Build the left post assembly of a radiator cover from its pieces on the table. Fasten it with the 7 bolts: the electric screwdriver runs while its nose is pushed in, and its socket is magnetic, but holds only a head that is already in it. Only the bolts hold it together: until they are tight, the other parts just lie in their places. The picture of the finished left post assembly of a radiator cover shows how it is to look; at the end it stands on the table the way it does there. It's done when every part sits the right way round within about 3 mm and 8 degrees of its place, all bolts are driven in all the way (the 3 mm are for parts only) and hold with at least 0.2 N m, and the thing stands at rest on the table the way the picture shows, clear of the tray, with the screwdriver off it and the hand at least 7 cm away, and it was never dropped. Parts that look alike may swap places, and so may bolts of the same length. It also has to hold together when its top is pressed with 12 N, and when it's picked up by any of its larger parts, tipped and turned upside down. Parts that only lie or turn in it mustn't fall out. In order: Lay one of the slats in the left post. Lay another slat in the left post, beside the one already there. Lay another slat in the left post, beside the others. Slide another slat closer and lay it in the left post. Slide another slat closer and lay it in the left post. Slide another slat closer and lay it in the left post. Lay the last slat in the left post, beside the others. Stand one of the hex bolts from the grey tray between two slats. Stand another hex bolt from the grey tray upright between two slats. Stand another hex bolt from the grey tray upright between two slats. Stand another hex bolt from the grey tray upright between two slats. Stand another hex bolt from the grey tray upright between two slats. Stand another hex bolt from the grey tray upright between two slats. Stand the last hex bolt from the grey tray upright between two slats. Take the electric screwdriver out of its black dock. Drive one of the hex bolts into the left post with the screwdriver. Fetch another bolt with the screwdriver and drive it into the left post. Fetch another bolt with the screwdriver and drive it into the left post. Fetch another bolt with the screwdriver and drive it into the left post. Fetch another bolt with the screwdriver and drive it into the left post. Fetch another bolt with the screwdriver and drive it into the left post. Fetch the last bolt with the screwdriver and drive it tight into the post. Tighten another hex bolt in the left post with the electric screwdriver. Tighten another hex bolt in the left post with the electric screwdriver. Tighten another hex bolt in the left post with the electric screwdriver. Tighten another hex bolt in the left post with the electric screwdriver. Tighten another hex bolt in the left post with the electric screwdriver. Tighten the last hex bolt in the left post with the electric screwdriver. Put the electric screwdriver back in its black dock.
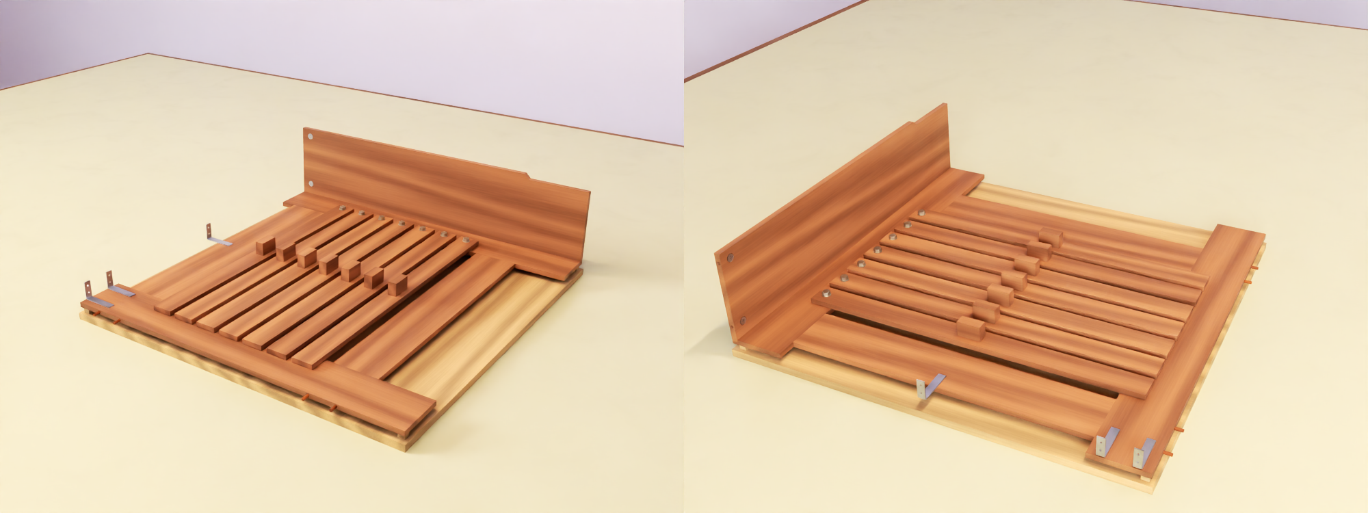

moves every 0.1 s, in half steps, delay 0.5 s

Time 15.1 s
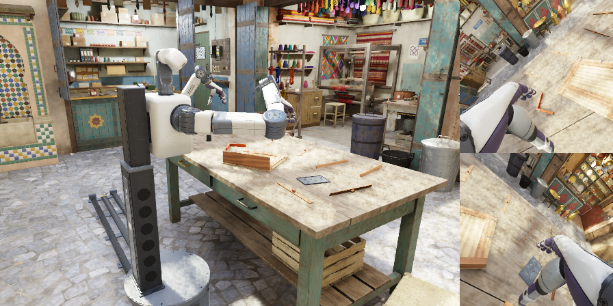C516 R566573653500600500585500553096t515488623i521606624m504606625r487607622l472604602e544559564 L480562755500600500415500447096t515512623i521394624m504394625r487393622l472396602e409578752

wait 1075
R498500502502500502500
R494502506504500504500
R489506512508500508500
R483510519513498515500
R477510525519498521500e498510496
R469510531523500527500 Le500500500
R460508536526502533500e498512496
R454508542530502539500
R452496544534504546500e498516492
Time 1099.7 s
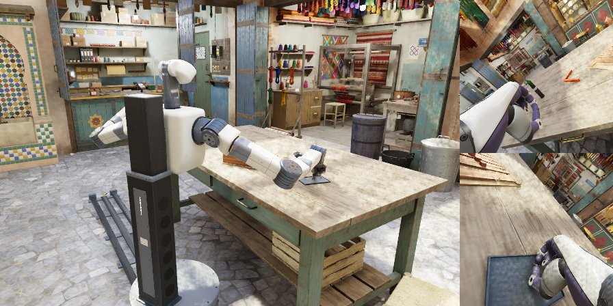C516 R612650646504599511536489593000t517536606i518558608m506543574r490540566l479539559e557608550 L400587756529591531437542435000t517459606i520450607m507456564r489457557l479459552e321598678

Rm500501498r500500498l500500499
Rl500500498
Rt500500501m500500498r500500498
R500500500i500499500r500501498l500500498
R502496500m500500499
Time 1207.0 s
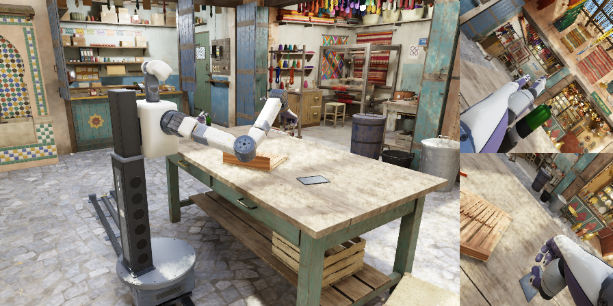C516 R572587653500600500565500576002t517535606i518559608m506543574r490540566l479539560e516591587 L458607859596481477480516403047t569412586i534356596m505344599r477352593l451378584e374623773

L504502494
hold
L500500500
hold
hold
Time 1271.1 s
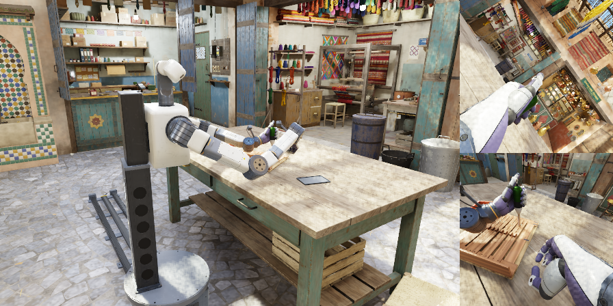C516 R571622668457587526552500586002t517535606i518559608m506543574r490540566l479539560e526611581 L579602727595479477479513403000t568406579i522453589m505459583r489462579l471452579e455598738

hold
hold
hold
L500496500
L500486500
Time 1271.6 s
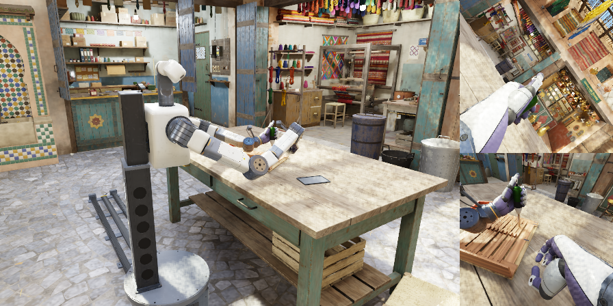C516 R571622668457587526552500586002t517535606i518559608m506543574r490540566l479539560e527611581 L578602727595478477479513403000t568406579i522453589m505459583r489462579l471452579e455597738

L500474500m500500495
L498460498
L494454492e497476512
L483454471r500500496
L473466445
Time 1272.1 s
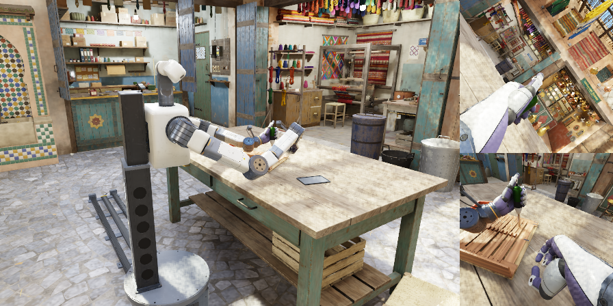C516 R571622668457587526552500586002t517535606i518559608m506543574r490540566l479539560e526611581 L578602727595478477479513403000t568406579i522453589m505459583r489462579l471452579e455597738

L462480420
L454494408e502508496
L451500404
L451500402
L451500404i500502496e517518481
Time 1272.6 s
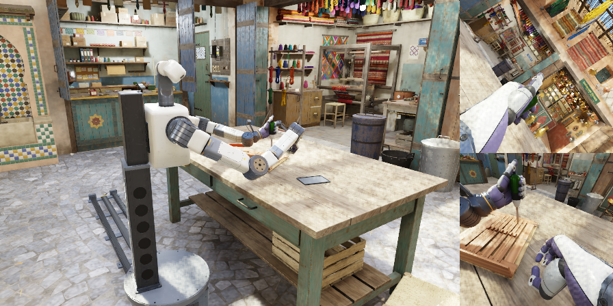C516 R571622668457587526552500586002t517535606i518559608m506543574r490540566l479539560e527611581 L576592723595478477479513403000t568406579i522453589m505459583r489462579l471453579e454593741

L453502404
L460510418m500500495
L469520436r500500496e515522477
L484528465
L495528488
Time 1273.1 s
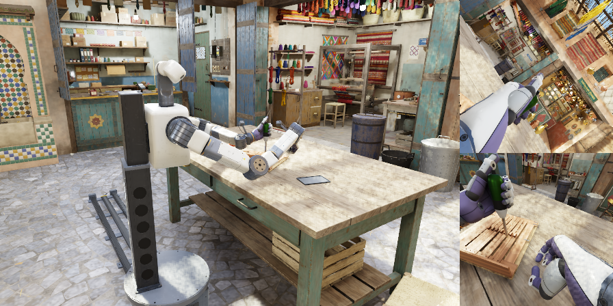C516 R571622668457587526552500586002t517535606i518559608m506543574r490540566l479539560e527611581 L564591700595479477480513403000t568406579i522453589m505459583r489462579l471453579e454596740

L500518498
hold
hold
L500498500
hold
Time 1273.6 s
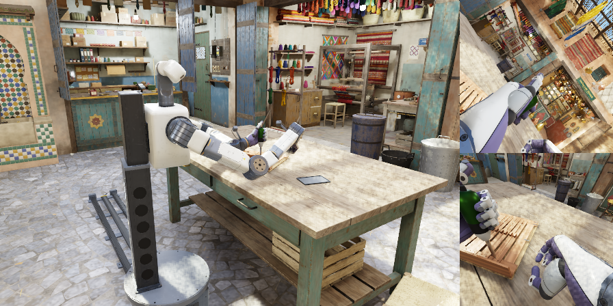C516 R571622668457587526552500586002t517535606i518559608m506543574r490540566l479539560e527611581 L556595684595478477480513403000t568406579i522453589m505459583r489462578l471453579e458601734

hold
hold
hold
hold
hold
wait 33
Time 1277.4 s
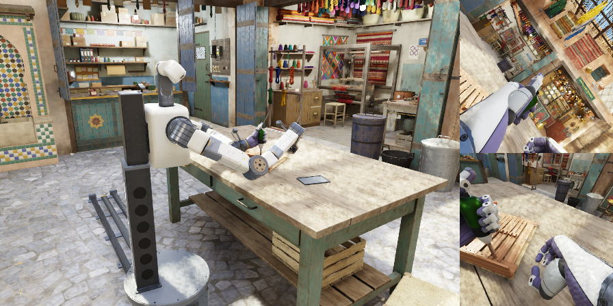C516 R571622668457587526552500586002t517535606i518559608m506543574r490540566l479539560e527611581 L556597684595478477479513403000t568406579i522453589m505459583r489462578l471453579e458603734

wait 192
L500500500
L504504500
L506506500
L504504500m500500495
L502502500
L500502500
L500502500
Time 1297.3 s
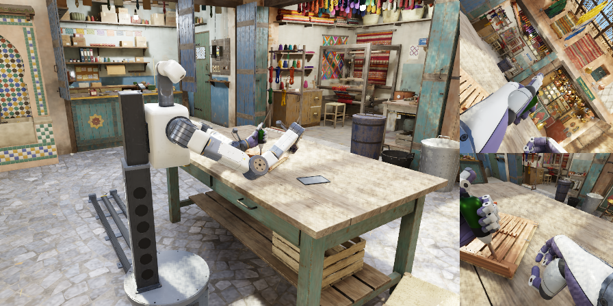C516 R571622668457587526552500586002t517535606i518559608m506543574r490540566l479539560e527611581 L556597684595478477479513403000t568406579i522453589m505459583r489462578l471453579e458603734

hold
hold
hold
hold
hold
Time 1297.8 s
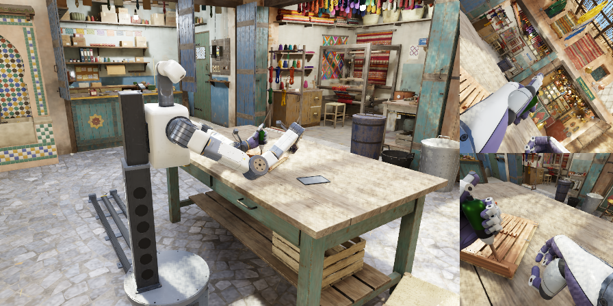C516 R571622668457587526552500586002t517535606i518559608m506543574r490540566l479539560e527611581 L557598684595478477479513403000t568406579i522453589m505459583r489462578l471453579e458603733

hold
hold
hold
hold
hold
hold
hold
hold
hold
hold
hold
hold
L498498500
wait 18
L500500500
L500504500
L500506500
L500504500
L498502500
hold
hold
hold
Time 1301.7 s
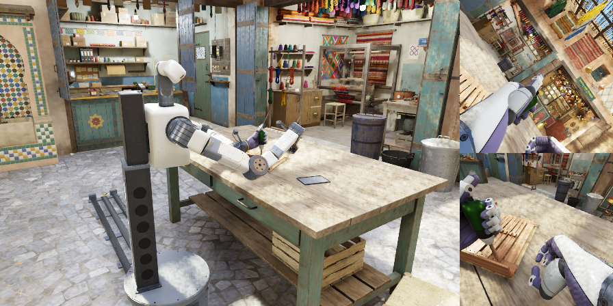C516 R571622668457587526552500586002t517535606i518559608m506543574r490540566l479539560e527611581 L557599684595478477479513403000t568406579i522453589m505459583r489462578l471453579e458604733

hold
hold
hold
hold
L500500500
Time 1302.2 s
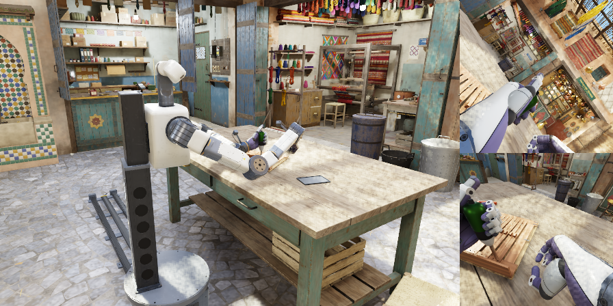C516 R571622668457587526552500586002t517535606i518559608m506543574r490540566l479539560e527611581 L557600684595478477479513403000t568406579i522453589m505459583r489462578l471453579e458604733

hold
L500502500
L500502500
L500502500
L500500500502500500500
hold
Ll500501498
Lr500500496
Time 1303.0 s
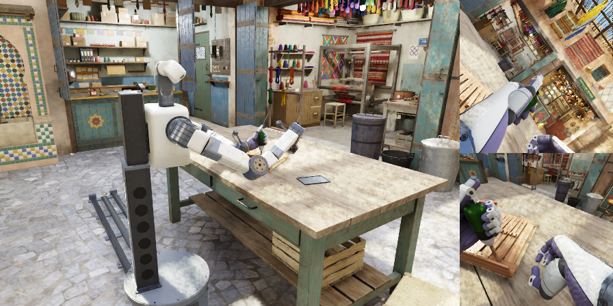C516 R571622668457587526552500586002t517535606i518559608m506543574r490540566l479539560e527611581 L557600684595478477479513403000t568406579i522453589m505459583r489462578l471453579e458604733

hold
hold
Lm500500495
hold
hold
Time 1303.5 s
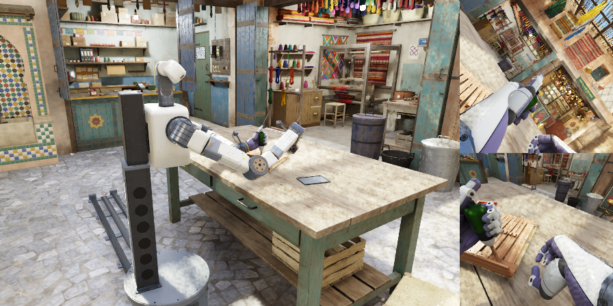C516 R571622668457587526552500586002t517535606i518559608m506543574r490540566l479539560e527611581 L557600684595478477480514403000t568406579i522453589m505459583r489462578l471453579e458605733

hold
hold
hold
hold
hold
hold
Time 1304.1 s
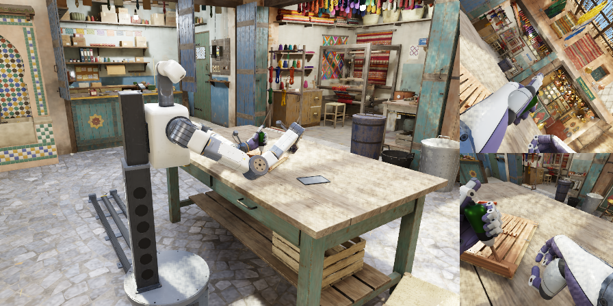C516 R571622668457587526552500586002t517535606i518559608m506543574r490540566l479539560e527611581 L557600684595478477480514403000t568406579i522454589m505460582r489463578l471453579e458605733

hold
hold
hold
hold
hold
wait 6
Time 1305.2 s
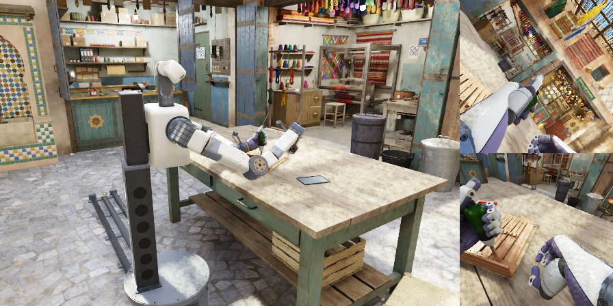C516 R571622668457587526552500586002t517535606i518559608m506543574r490540566l479539560e527611581 L557600684595478477480514403000t568406579i522454589m505460582r489463578l471453579e458605733

hold
hold
hold
hold
hold
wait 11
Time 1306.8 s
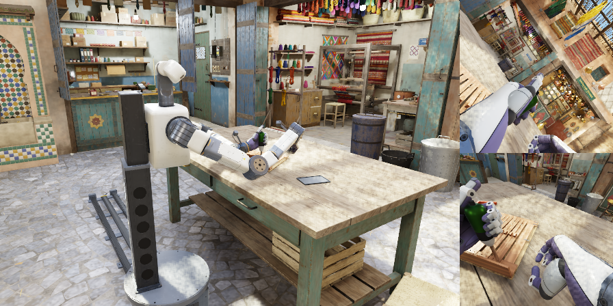C516 R571622668457587526552500586002t517535606i518559608m506543574r490540566l479539560e527611581 L557600684595478477480514403000t568406579i522454589m505460582r489463578l471453579e458605733

hold
hold
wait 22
L498500500
hold
hold
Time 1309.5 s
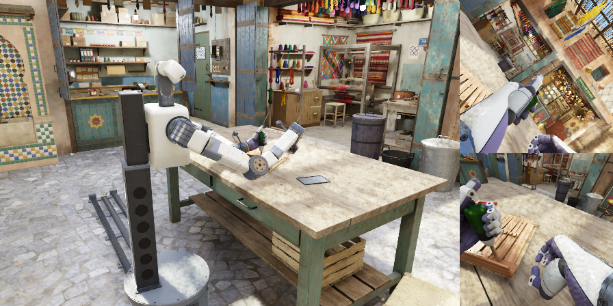C516 R571622668457587526552500586002t517535606i518559608m506543574r490540566l479539560e527611581 L557600684595478477480514403000t568406579i522454589m505460582r489463578l471453579e458605733

hold
hold
hold
hold
hold
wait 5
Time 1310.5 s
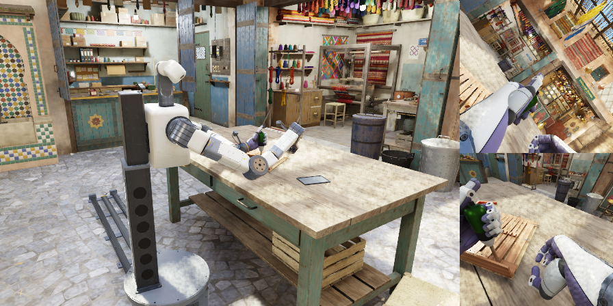C516 R571622668457587526552500586002t517535606i518559608m506543574r490540566l479539560e527611581 L557601684595478477480514403000t568406579i522454589m505460582r489463578l471453579e458605733

hold
hold
hold
hold
hold
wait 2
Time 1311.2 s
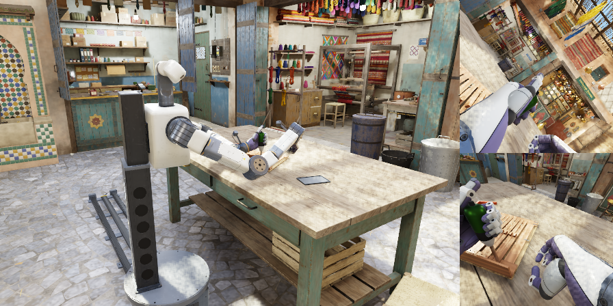C516 R571622668457587526552500586002t517535606i518559608m506543574r490540566l479539560e527611581 L557601684595478477480514403000t568406579i522454589m505460582r489463578l471453579e458605733

hold
hold
hold
hold
hold
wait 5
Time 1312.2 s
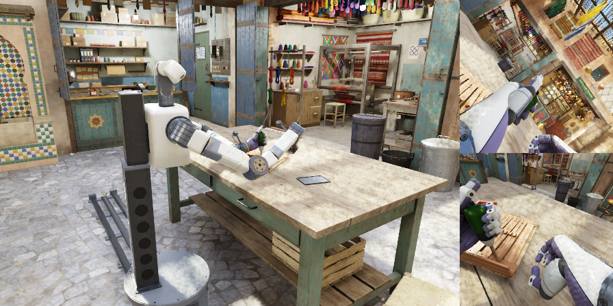C516 R571622668457587526552500586002t517535606i518559608m506543574r490540566l479539560e527611581 L557601684595478477480514403000t568406579i522454589m505460582r489463578l471453579e458605733

hold
hold
hold
hold
hold
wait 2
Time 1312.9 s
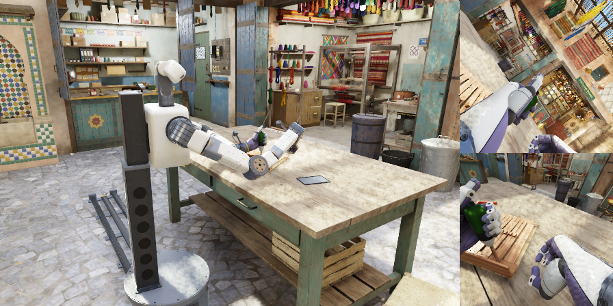C516 R571622668457587526552500586002t517535606i518559608m506543574r490540566l479539560e527611581 L557601684595478477480514403000t568406579i522454589m505460582r489463578l471453579e458605733

hold
hold
hold
hold
hold
hold
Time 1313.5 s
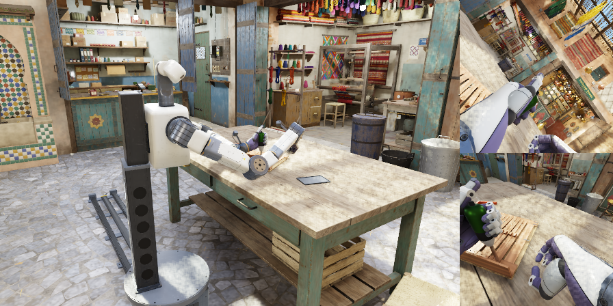C516 R571622668457587526552500586002t517535606i518559608m506543574r490540566l479539560e527611581 L557601684595478477480514403000t568406579i522454589m505460582r489463578l471453579e458605733

hold
hold
hold
hold
hold
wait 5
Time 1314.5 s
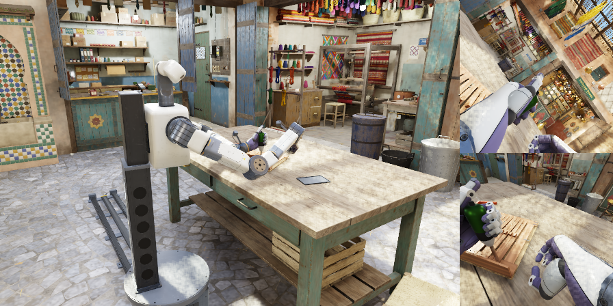C516 R571622668457587526552500586002t517535606i518559608m506543574r490540566l479539560e527611581 L557601684595478477480514403000t568406579i522454589m505460582r489463578l471453579e458605733

hold
hold
hold
hold
hold
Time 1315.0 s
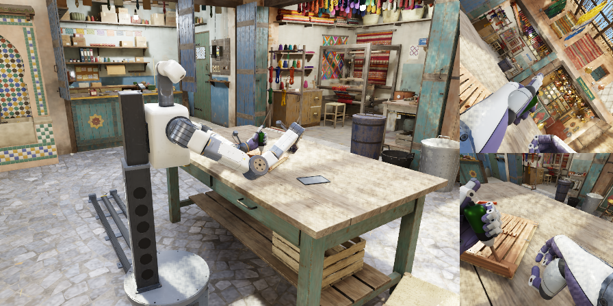C516 R571622668457587526552500586002t517535606i518559608m506543574r490540566l479539560e527611581 L557601684595478477480514403000t568406579i522454589m505460582r489463578l471453579e458605733

hold
hold
hold
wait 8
L500500500
L500504500e502496500
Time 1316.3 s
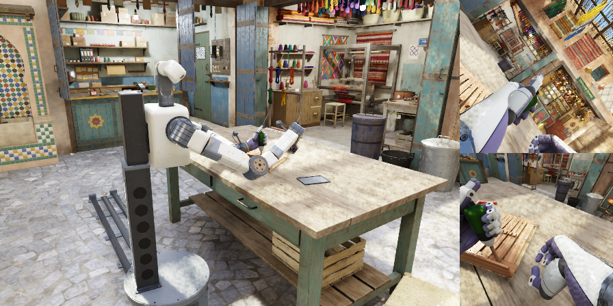C516 R571622668457587526552500586002t517535606i518559608m506543574r490540566l479539560e527611581 L557601684595478477480514403000t568406579i522454589m505460582r489463578l471453579e458605733

L500506498
L500506498
L500508500
hold
L500508502
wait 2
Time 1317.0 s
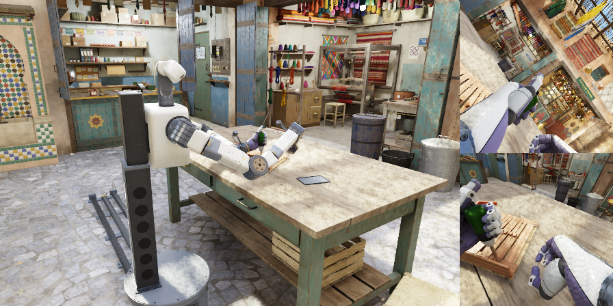C516 R571622668457587526552500586002t517535606i518559608m506543574r490540566l479539560e527611581 L557601684595478477480514403000t568406579i522454589m505460582r489463578l471453579e458604733

hold
L500508500
hold
L500508502
L500508502
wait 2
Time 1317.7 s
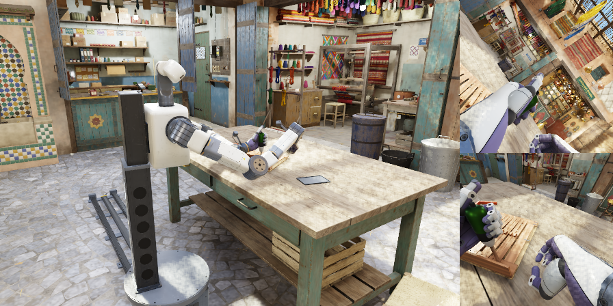C516 R571622668457587526552500586002t517535606i518559608m506543574r490540566l479539560e527611581 L557601684595478477479514403000t568406579i522454589m505460582r489463578l471453579e458604733

hold
L500508500i500502496
hold
hold
hold
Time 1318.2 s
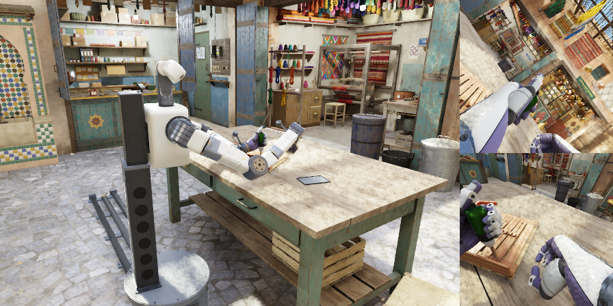C516 R571622668457587526552500586002t517535606i518559608m506543574r490540566l479539560e527611581 L557601684595479477479514403000t568406579i522454589m505460582r489463578l471453579e458604733

hold
hold
hold
hold
hold
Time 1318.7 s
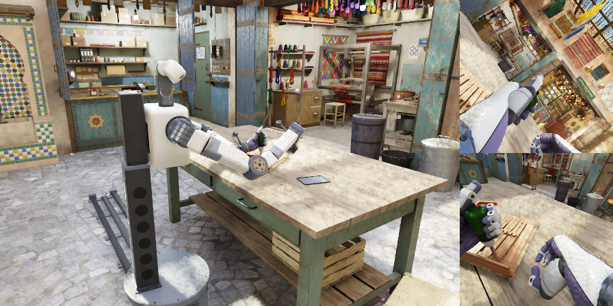C516 R571622668457587526552500586002t517535606i518559608m506543574r490540566l479539560e527611581 L557602684595479477479515403000t568406579i521454589m505460582r489463578l471453579e458604733

L500510500
hold
hold
hold
hold
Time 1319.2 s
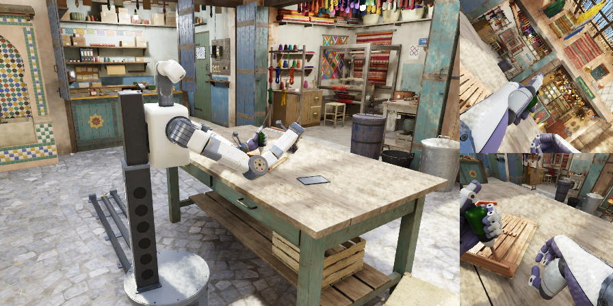C516 R571622668457587526552500586002t517535606i518559608m506543574r490540566l479539560e527611581 L557602684595479477479515403000t568406579i521454589m505460582r489463578l471453579e458604733

hold
hold
hold
hold
L500510500
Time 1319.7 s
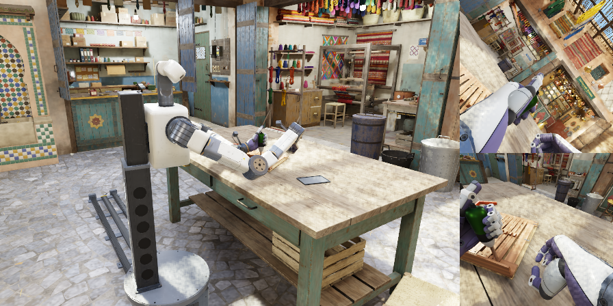C516 R571622668457587526552500586002t517535606i518559608m506543574r490540566l479539560e527611581 L557602684595479477479515403000t568406579i521454588m505460582r489463578l471453579e458604733

hold
hold
hold
Lr500500496
hold
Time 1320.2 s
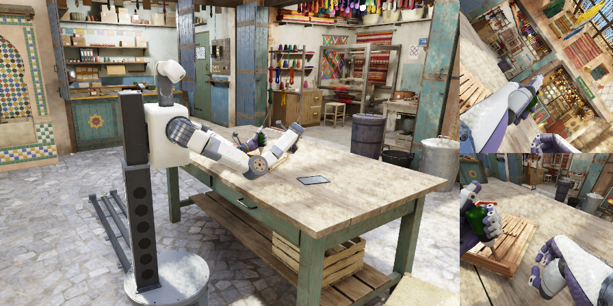C516 R571622668457587526552500586002t517535606i518559608m506543574r490540566l479539560e527611581 L557602684595479476479515403000t568406579i521454588m505460582r489463578l471453579e458604733

hold
L500504500l500501498
L500494500i500501495
L502490500
Lm500500495
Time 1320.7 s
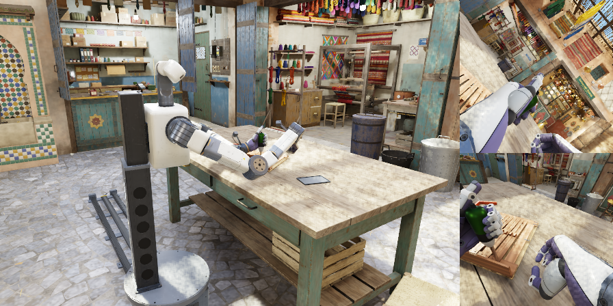C516 R571622668457587526552500586002t517535606i518559608m506543574r490540566l479539560e527611581 L557602684595479476479515403000t568406579i521454588m505460582r489463578l471453579e458604733

hold
hold
L498498500
hold
L498498500498500502500
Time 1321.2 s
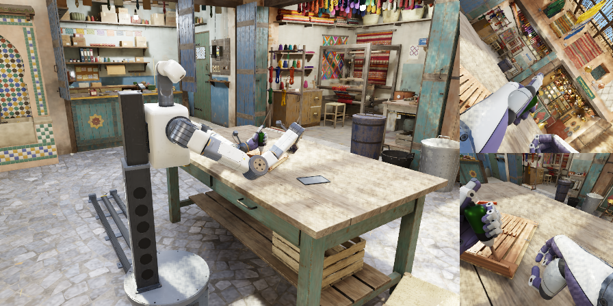C516 R571622668457587526552500586002t517535606i518559608m506543574r490540566l479539560e527611581 L557601684595479477479515403000t568406579i521454588m505460582r489463578l471454579e458604733

hold
hold
L500500498
hold
hold
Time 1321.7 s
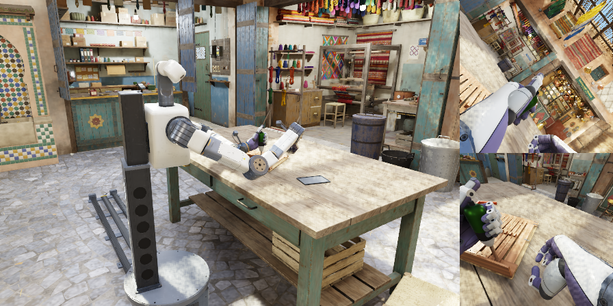C516 R571622668457587526552500586002t517535606i518559608m506543574r490540566l479539560e527611581 L557600684595478477479514403000t568406579i521454588m505460582r489463578l471454579e458604733

hold
hold
hold
L500498500
hold
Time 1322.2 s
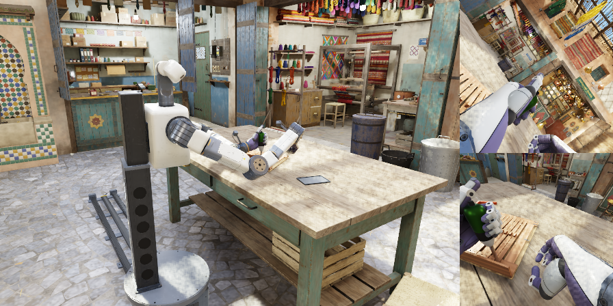C516 R571622668457587526552500586002t517535606i518559608m506543574r490540566l479539560e527611581 L557601684595478477479514403000t568406579i521454588m505460582r489463578l471454579e458604733

hold
hold
hold
hold
hold
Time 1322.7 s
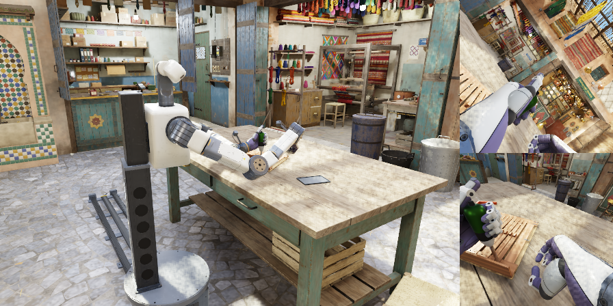C516 R571622668457587526552500586002t517535606i518559608m506543574r490540566l479539560e527611581 L557601684595478476479514403000t568406579i521454588m505460582r489463578l471454579e458604733

hold
hold
hold
hold
hold
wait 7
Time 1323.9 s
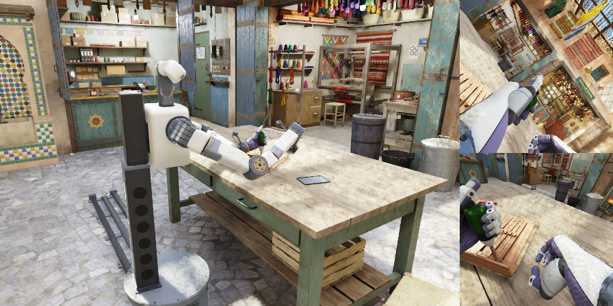C516 R571622668457587526552500586002t517535606i518559608m506543574r490540566l479539560e527611581 L557600684595478477479514403000t568406579i521454588m505460582r489463578l471454579e458604733

hold
hold
hold
hold
hold
hold
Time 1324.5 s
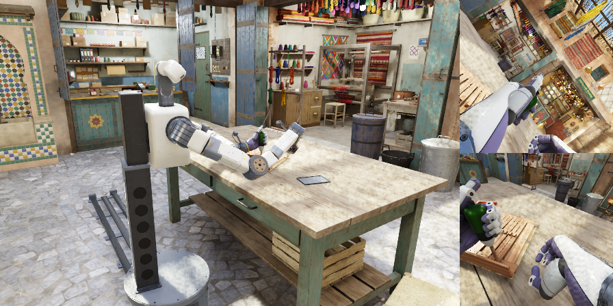C516 R571622668457587526552500586002t517535606i518559608m506543574r490540566l479539560e527611581 L557600684595478477479514403000t568406579i521454588m505460582r489463578l471454579e458604733

hold
hold
hold
hold
hold
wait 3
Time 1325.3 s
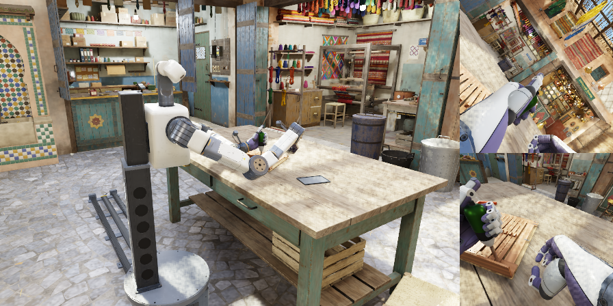C516 R571622668457587526552500586002t517535606i518559608m506543574r490540566l479539560e527611581 L557600684595478477479514403000t568406579i521454588m505460582r489463578l471454579e458604733

hold
hold
hold
hold
hold
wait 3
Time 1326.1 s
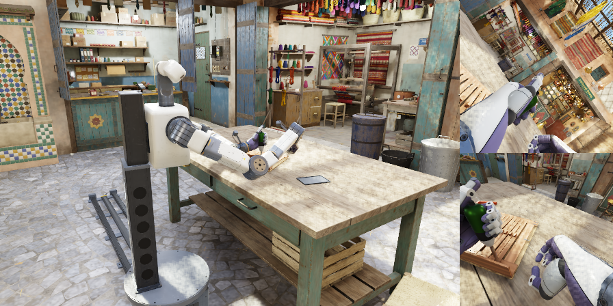C516 R571622668457587526552500586002t517535606i518559608m506543574r490540566l479539560e527611581 L557600684595478477479514403000t568406579i521454588m505460582r489463578l471454579e458604733

hold
hold
hold
hold
hold
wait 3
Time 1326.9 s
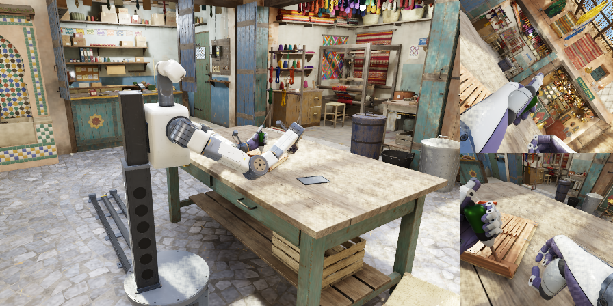C516 R571622668457587526552500586002t517535606i518559608m506543574r490540566l479539560e527611581 L557600684595478477479514403000t568406579i521454588m505460582r489463578l471454579e458604733

hold
hold
hold
hold
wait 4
L500498502
